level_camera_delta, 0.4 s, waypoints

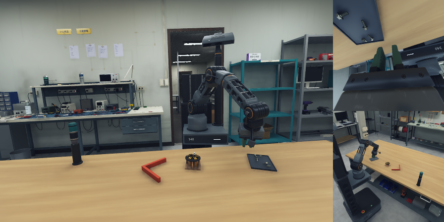R 379 290 753, 4 90 43, -97 -7 22, 20. Base. Camera 369, -1 15 99, 100 4 0

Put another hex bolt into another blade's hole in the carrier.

R559508503524489489500
